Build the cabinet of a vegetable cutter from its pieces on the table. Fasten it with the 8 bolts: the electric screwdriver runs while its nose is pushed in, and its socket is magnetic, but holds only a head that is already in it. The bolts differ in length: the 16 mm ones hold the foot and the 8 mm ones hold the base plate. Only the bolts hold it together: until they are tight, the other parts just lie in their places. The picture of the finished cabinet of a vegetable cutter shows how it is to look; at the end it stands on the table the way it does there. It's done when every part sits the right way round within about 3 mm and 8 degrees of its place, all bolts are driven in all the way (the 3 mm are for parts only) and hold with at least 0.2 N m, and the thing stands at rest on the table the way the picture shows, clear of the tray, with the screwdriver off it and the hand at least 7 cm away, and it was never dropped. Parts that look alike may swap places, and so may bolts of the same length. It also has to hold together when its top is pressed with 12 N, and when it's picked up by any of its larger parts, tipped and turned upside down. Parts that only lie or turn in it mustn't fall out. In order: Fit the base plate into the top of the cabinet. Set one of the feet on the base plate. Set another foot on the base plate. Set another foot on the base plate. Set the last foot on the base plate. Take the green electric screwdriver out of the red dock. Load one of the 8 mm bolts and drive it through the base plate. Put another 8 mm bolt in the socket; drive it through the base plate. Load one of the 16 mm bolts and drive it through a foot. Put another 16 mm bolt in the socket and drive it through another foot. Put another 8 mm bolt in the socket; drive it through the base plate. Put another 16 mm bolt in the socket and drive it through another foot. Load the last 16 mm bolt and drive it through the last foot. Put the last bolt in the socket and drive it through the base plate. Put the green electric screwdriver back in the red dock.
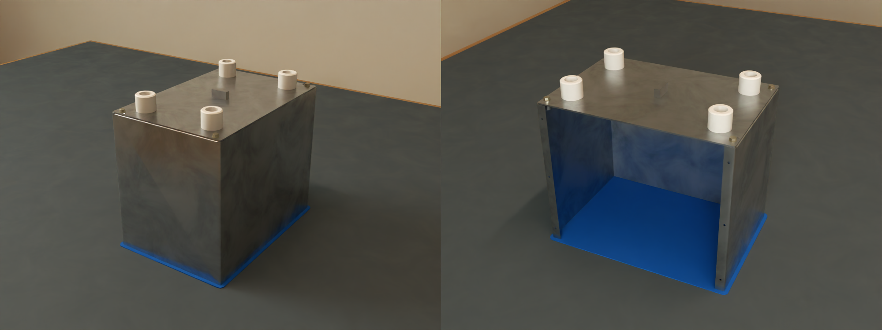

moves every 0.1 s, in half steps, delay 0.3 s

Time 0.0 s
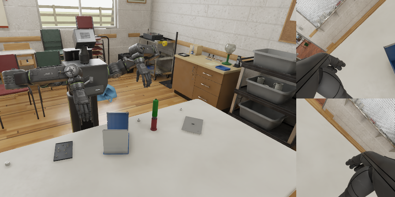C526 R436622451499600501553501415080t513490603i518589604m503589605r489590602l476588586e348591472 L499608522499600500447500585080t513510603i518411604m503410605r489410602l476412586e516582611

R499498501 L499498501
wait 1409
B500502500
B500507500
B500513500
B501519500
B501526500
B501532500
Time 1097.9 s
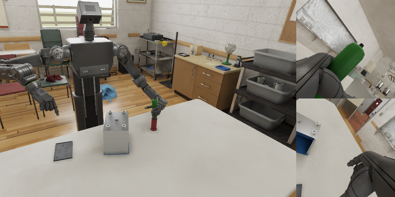C526 R394620448499600500592501461061t513490603i513589604m505537563r492534555l482533550e311588495 L514656529415494448449523583065t513497605i517414605m503424605r490424602l477429592e494643623

Lt500496500m500505500r500505500
Lt500496500m500505500r500505500l500505500
Lt500496500m500505500r500505500l500505500
Lt500496500m500505500r500505500l500505500
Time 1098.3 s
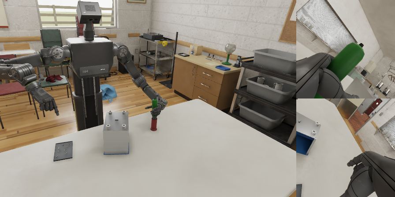C526 R394620448499600500592501461061t513490603i513589604m505537563r492534555l482533550e311588495 L514656529415494448449523583058t513492605i517413605m504430605r490430602l477436592e494643623

Lt500496500m500505500r500505500l500505500
Lt500496500m500505500r500505500l500505500
Lt500496500m500505500r500505500l500505500
Lt500496500m500505500r500505500l500505500
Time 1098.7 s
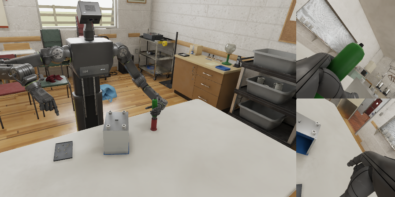C526 R394620448499600500592501461061t513490603i513589604m505537563r492534555l482533550e311588495 L514656529415494448449523583050t513488605i517413605m504436605r490436602l477442592e494643623

Lt500496500m500505500r500505500l500505500
Lt500496500m500505500r500505500l500505500
Lt500496500m500505500r500505500l500505500
Lt500496500m500505500r500505500l500499500
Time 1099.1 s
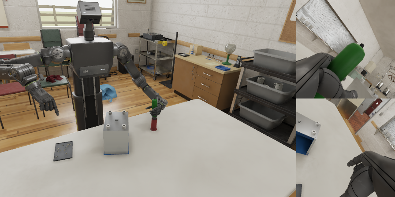C526 R394620448499600500592501461061t513490603i513589604m505537563r492534555l482533550e311588495 L514656529415494448449523583044t513484605i517413605m504442605r490441602l477447592e494643623

Lt500496500m500505500r500505500
Lt500495500m500505500r500505500
Lm500505500r500505500
Lt500496500m500505500r500505500
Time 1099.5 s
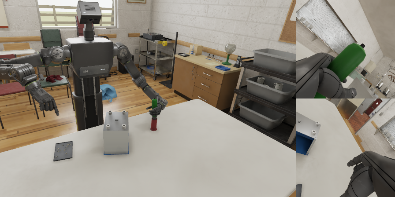C526 R394620448499600501592501461061t513490603i513589604m505537563r492534555l482533550e311588495 L514656529414494449449523583035t513479605i517413605m504448605r490448602l476451592e494643623

Lt500495500m500505500r500505500
Lt500495500m500505500r500504500
Lt500495500
Lt500495500
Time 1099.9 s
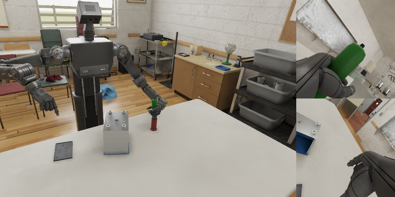C526 R394620448499600500592501461061t513490603i513589604m505537563r492534555l482533550e311588495 L514656529414494448449523583028t513475605i517413605m504454606r490454602l476449592e494643623

Lt500497500
Lt501488495i500507502m500504498r500484500l500491500
Lt503475486i500516503m500508495
Lt505467478i499523503m501511493l501493500
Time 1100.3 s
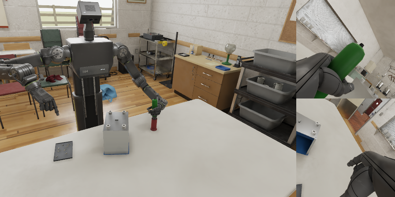C526 R394620448499600500592501461061t513490603i513589604m505537563r492534555l482533550e311588495 L514656529415494448449523583020t513469605i517413605m504458606r490457602l476449592e494643623

Lt503476484m502510493l501497500
Lt501487493i500512500m502508495l501500500
Lt500491496i500507500m501505498l500502500
Lt500490495i500505500m500503499
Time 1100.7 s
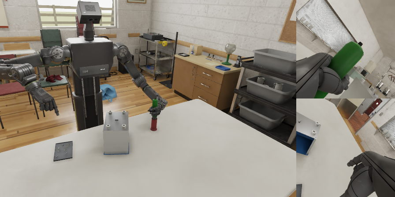C526 R394620448499600500592501461061t513490603i513589604m505537563r492534555l482533550e311588495 L514656529415494448449523583000t515451595i517429608m504465601r490442602l477440592e494643623

Lt500487493i500502500m500503499
Ll500499500
Lt500487493l500498500
hold
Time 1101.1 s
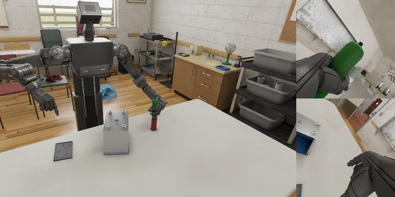C526 R394620448499600501592501461061t513490603i513589604m505537563r492534555l482533550e311588495 L514656529415494448449523583000t515453597i517433608m504467601r490441602l477442592e494643623

Lt500488493l500500499
R500490503 L500490503t500488494l500502500
R500474503e501480499 L500476503t499489494e496480499
R500456503e501460499 L500456503500500500500t499489495m500503499l500500501e496460499
R497440503e500438500 L500436503i501502500l500499500e497438497
R497430503e500430500 L497428503t499489495l500498500e500426497
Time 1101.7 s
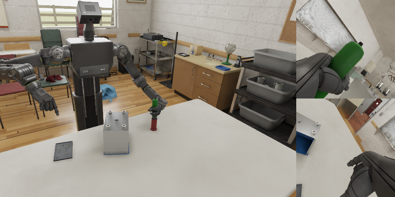C526 R394620448499600501592501461061t513490603i513589604m505537563r492534555l482533550e311588495 L514656529415494448449523583000t515453597i517433608m504466601r490441602l477441591e494643623

R497428503e501430499 L499424501l500499500e500424497
R499432501e503436500 L499432501l500501500e499426496
R499446501e503448500 L499444501e499436493
R499466501 L499464501e499454493
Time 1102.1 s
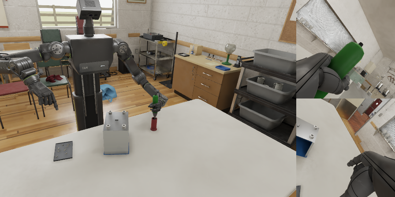C526 R395612448499600501592501461061t513490603i513589604m505537563r492534555l482533550e311579495 L514649529415493448448523583000t514454598i517433608m504466602r490441602l477441592e494635623

Ll500499500
hold
hold
R499496504
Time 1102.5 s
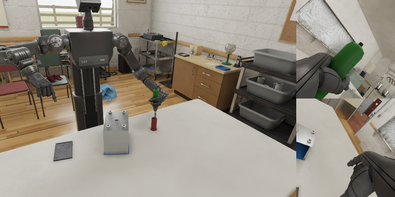C526 R395601447499600501592501461061t513490603i513589604m505537563r492534555l482533550e311569495 L514638529415493448448523583000t514454598i518433608m504466602r490441602l477441592e494625623

Lm500503499l500501500
hold
hold
hold
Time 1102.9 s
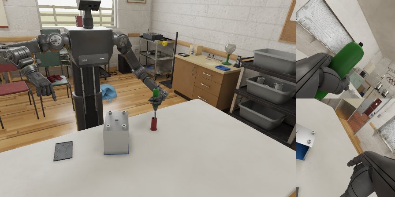C526 R395601447499600501592501461061t513490603i513589604m505537563r492534555l482533550e311568495 L514637529415493448448523583000t514454598i518433608m504466602r490441602l477440592e493624623

Ll500499500
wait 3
Lm500502498l500501500
Li499502500m500502499
hold
hold
Ll500499500
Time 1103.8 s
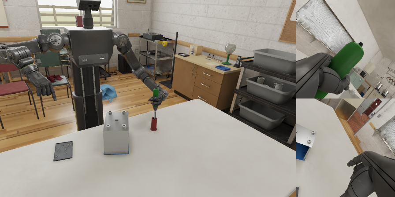C526 R395601448499600501592501461061t513490603i513589604m505537563r492534555l482533550e311568495 L514637529415493448448523583000t515454598i518433608m504465602r490441602l477440592e493624623

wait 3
Ll500501500
Lm499502500
hold
hold
Lm500503498l500499500
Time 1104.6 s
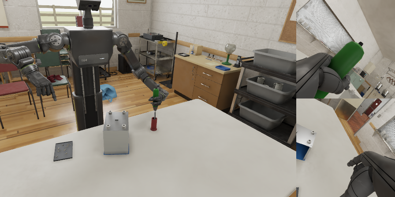C526 R395601448499600501592501461061t513490603i513589604m505537563r492534555l482533550e311568495 L514637529415493448448523583000t516454598i517433608m505465602r490441602l477440592e493624623

Lm501504498
hold
hold
Lt501489494m501503498l500501500
